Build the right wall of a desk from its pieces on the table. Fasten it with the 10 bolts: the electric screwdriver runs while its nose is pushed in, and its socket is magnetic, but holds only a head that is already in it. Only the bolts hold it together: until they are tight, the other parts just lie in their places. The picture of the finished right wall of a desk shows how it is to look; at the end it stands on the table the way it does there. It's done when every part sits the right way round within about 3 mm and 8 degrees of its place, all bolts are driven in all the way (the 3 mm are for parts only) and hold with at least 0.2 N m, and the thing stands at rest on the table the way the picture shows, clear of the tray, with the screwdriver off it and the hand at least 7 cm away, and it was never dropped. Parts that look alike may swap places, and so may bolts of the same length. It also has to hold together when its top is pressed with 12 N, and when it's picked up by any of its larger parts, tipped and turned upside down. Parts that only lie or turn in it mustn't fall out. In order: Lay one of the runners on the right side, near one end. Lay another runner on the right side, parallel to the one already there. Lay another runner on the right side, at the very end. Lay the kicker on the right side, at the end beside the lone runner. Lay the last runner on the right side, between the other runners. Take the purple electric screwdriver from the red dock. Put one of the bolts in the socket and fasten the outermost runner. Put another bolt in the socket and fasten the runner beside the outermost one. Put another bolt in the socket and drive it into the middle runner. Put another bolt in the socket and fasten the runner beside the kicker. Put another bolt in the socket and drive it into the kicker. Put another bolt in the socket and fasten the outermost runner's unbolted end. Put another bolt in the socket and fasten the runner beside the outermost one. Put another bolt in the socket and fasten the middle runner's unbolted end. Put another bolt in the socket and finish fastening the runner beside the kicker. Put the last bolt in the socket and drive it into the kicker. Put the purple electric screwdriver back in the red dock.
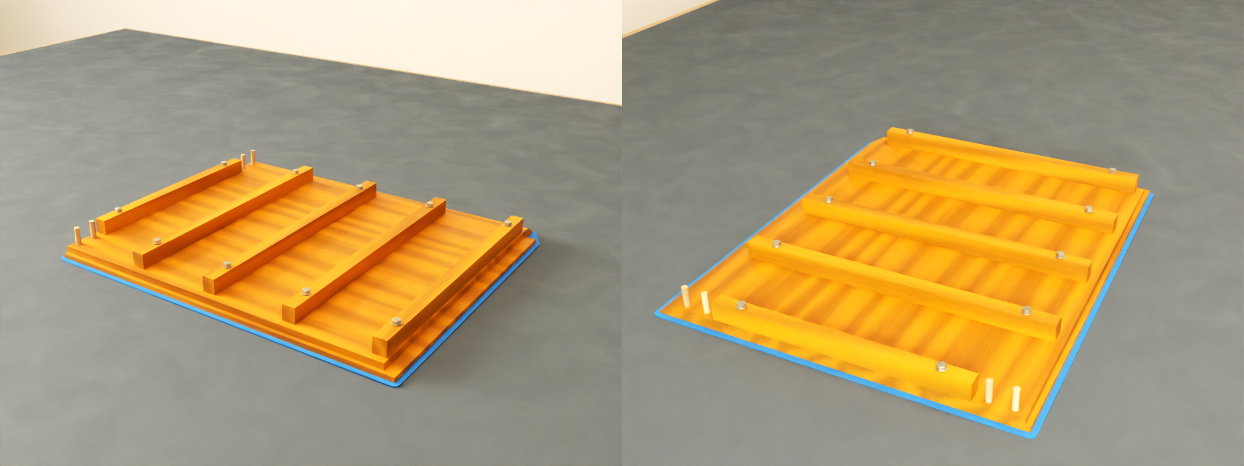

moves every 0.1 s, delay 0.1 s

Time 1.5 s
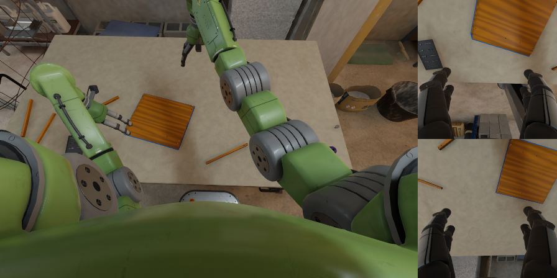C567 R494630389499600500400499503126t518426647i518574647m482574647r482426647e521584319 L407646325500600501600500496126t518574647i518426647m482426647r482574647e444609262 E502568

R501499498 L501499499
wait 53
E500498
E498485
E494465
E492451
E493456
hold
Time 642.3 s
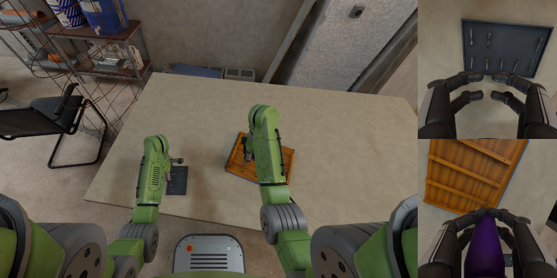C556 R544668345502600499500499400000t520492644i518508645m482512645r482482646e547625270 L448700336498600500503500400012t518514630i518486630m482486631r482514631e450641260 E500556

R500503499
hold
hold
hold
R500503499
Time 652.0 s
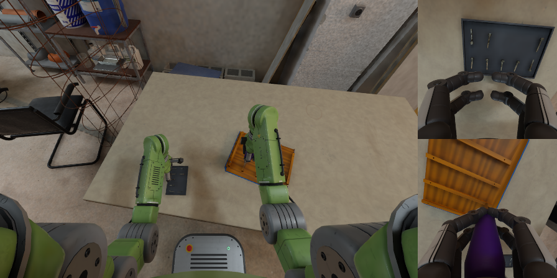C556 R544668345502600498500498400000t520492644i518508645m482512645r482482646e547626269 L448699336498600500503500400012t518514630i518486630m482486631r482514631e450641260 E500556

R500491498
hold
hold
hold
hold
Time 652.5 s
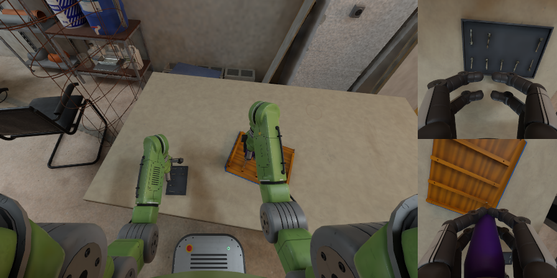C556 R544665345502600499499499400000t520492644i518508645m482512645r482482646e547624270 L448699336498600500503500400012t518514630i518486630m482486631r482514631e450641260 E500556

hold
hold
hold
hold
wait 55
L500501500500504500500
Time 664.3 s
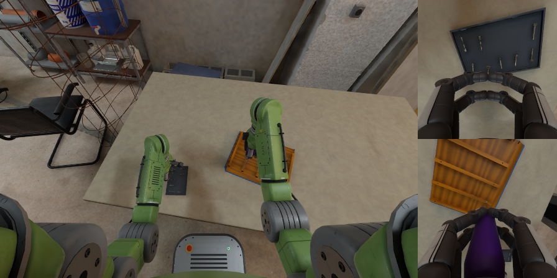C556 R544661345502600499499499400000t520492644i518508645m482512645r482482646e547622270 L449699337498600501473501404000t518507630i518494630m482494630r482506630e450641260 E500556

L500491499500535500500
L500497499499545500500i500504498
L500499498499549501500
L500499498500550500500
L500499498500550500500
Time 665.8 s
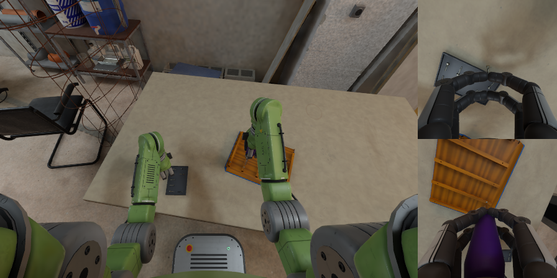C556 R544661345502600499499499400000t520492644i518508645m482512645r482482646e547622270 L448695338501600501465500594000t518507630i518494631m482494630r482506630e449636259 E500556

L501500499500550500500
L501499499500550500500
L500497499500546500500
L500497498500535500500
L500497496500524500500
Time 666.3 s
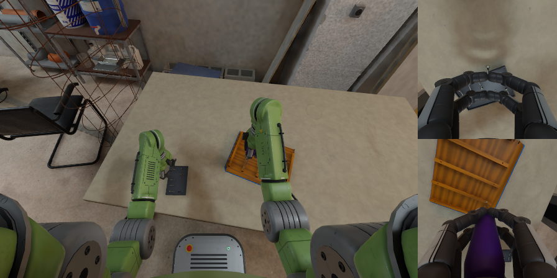C556 R544661345502600499499499400000t520492644i518508645m482512645r482482646e547622270 L449695338501600498549501587000t518507630i518493630m482494630r482506630e449633261 E500556

L500495496500520500500
L502492497500520500500
L503489498501520500500
L505489498500518500500
L507488499500516500500
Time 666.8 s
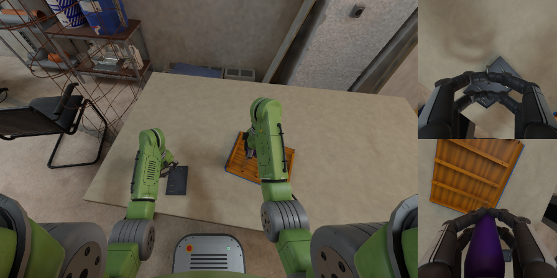C556 R544661345502600499499499400000t520492644i518508645m482512645r482482646e547622270 L450691337500600499577501563000t518507630i518493630m482494630r482506630e449631261 E500556

L510488500502514501500
L511490500505511503500
L513492501507508504500
L516493502510504506500
L517496502513501507500
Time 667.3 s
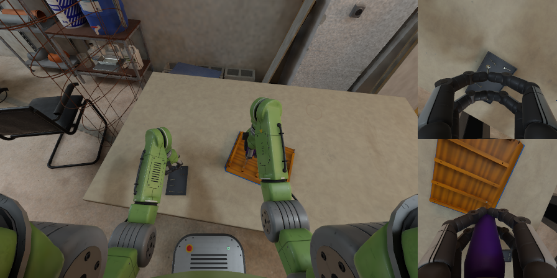C556 R544661345502600499499499400000t520492644i518508645m482512645r482482646e547622270 L456686338496600506589501546000t518507630i518493630m482494630r482506630e450630258 E500556

L518499503515500507500
L518501504515500508500
L518503504515500508500
L519504505516500508500
L518505505516500507500
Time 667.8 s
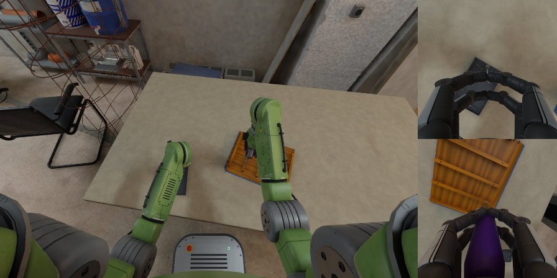C556 R544661345502600499499499400000t520492644i518508645m482512645r482482646e547622271 L465686341482593532589502546000t518507630i518494630m482494630r482506630e450634249 E500556

R495497500 L518505504516500507500
R483494501e496489504 L517504504516500508500
R472490504499500500500 L517503505516500508500e498507498
R466486506e490481511 L516503505516500508500
R463485507499500499500 L514505505515500508500e501509501
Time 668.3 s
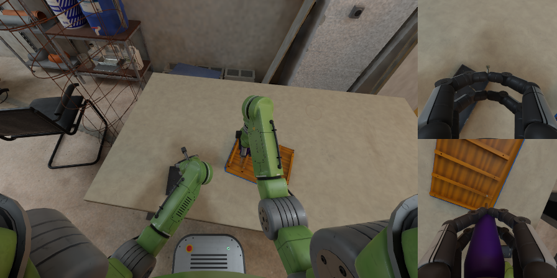C556 R536659347502600498499498400000t520492644i518508645m482512645r482482646e545619272 L474688345469577556588502547000t518507630i518494630m482494630r482506630e449637246 E500556

R460484506e486480513 L513502506515501507500i500505497
R459487504499500500500 L512504505515501508500
R461483505499500501500e485479515 L512501505516500508500t500498499
R462484505 L510504504516500508500e506508506
R463485505499500500500e484481515 L508503504515501508500
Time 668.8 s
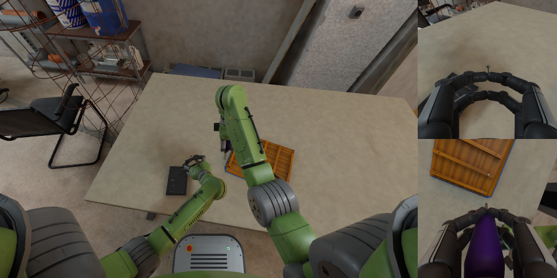C556 R516653350503600495499495400000t520492644i518508645m482512645r482482646e538611279 L480690349460553574588501547000t518507630i518494630m482494630r482506630e451640248 E500556

R462486504 L505503503515500508500
R462484504499500500500e482480515 L504501504516500507500
R462487504 L502502503515501508500
R463488505e481484515 L501501503514501508500
R466493504500500501500 L500501502513500507500
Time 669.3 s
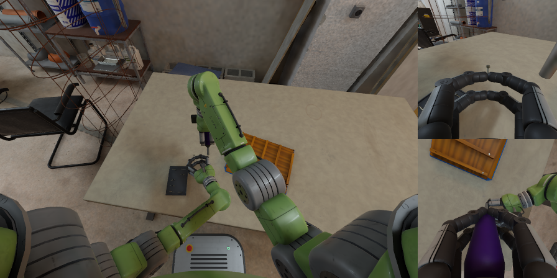C556 R496646353504600493499493400000t520492644i518508645m482512645r482482646e528601287 L483690351455525585589501547000t518507630i518494630m482494630r482506630e456642252 E500556

R470500503 L499501502511500506500
R476505502 L499500501508500504500
R485508500 L500500500505500502500
R492508498
hold
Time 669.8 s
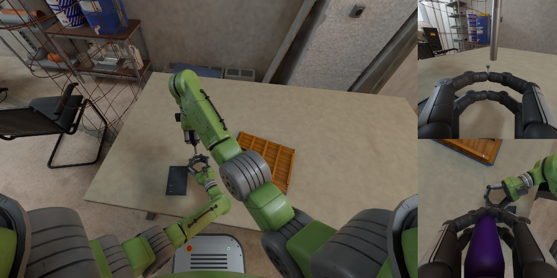C556 R484648354504600492499492400000t520492644i518508645m482512645r482482646e521599292 L483689352453509588588501547000t518507630i518494630m482494630r482506630e460643255 E500556

R500500498500500500500
hold
hold
hold
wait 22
L502498499500498500500
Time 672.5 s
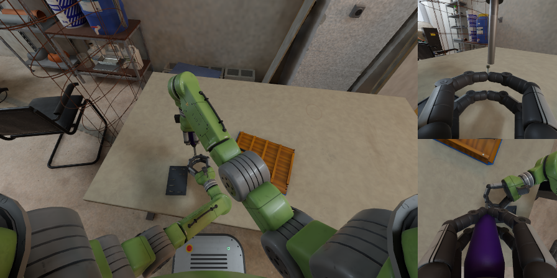C556 R483648354504600492499492400000t520492644i518508645m482512645r482482646e520600292 L483689352453509588588501547000t518507630i518494630m482494630r482506630e460643255 E500556

L504498499500496500500
L505498499500495500500
L503498499500496501500
L502497499500497500500
L500497499
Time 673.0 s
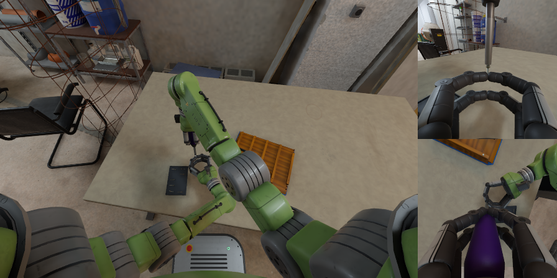C556 R483648354504600492499492400000t520492644i518508645m482512645r482482646e520600292 L484689352448508585585501552000t518507630i518494630m482494630r482506630e464642258 E500556

L500496499
hold
L500497499
hold
hold
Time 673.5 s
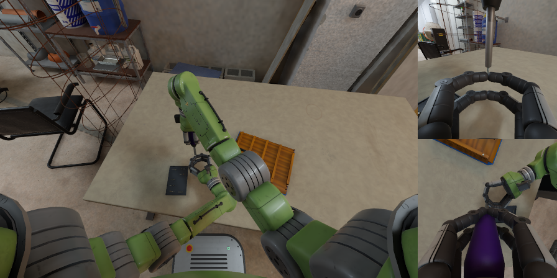C556 R483648354504600492499492400000t520492644i518508645m482512645r482482646e520600292 L484688352447509584585501553000t518507630i518494630m482494630r482506630e464642258 E500556

hold
hold
L501499499
hold
hold
Li500505496
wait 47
R500498499
R500497499 L500500499
R500496499 L500501499
R500493500 L499503499
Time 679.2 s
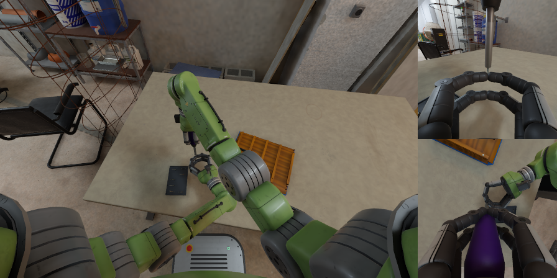C556 R483648354504600492499492400000t520492644i518508645m482512645r482482646e520599292 L484688352447509585585501553000t518507630i518494630m482494630r482506630e464642258 E500556

R500490500 L500504498
R500488500 L501505498t500498499
R502489499 L500505499500501500500t500499500i500503499m500504498r500496498
R513492496 L493503500495504498500t500501500i500500501m500501499r500499499
R526495493 L485500499491508495500t500504500i500496501m500496500r500504500
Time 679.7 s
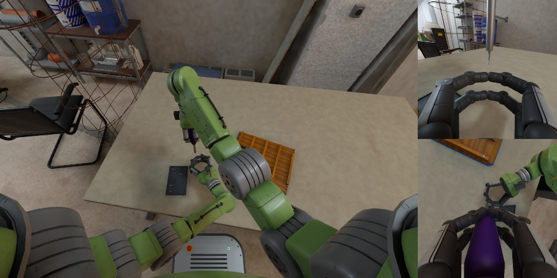C556 R484644354504600492500492400000t520492644i518508645m482512645r482482646e520597292 L483690352448510585585501552000t518506630i518495629m482494630r482506631e465642258 E500556

R538495490 L478498498488511490500t500506500i500493501m500494500r500506500
R546494488 L476497497488511484500t500502500i500496500m500497500r500503500
R550498487501500500500 L478496495492504474500t500504500i500494500m500495500r500505500
R552504487 L481496493495495465500i500496500
R551508487500500501500e524515479 L485498492497487461500
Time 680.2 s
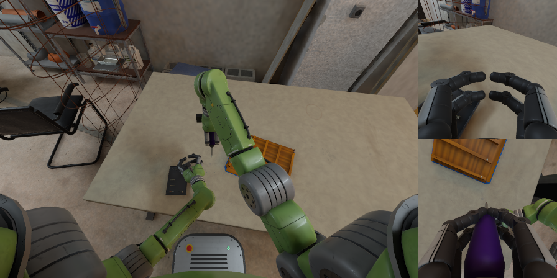C556 R505643350503600494499494400000t520492644i518508645m482512645r482482646e532599284 L473691352467539586589482542007t518512630i518488630m482488630r482512630e447642243 E500556

R551509488501500501500 L488499493499482461500e494496486
R551509487e520519479 L490499493500479463500
R552507486501500500500 L490498492500477464500e500494494
R551509486501500500500e517516481 L490500491499475466500
R551506488 L492496493499473467500e503494499
